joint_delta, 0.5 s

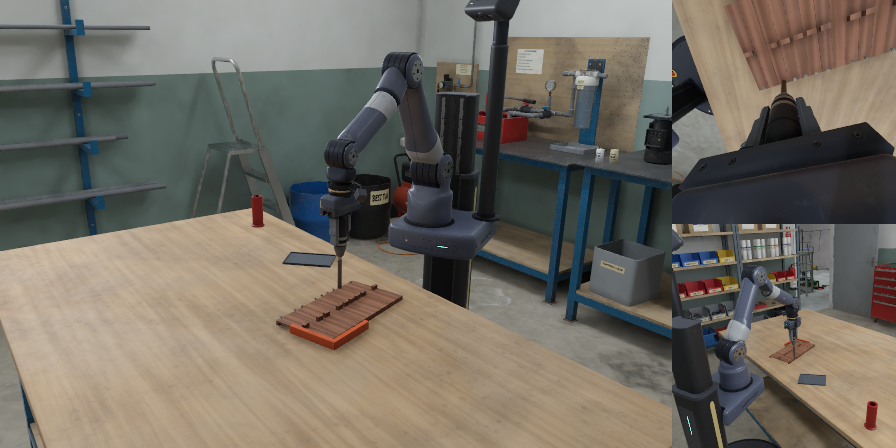R joints 9 37 83 -1 60 -90, 527 -78 154, 0 -1 -100, 99 -15 0, 36. Torso joints 466. Base. Camera 1839 624 660, -84 -46 -30, -48 88 0

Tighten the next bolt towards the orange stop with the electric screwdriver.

R500503502501495500465 B500500500
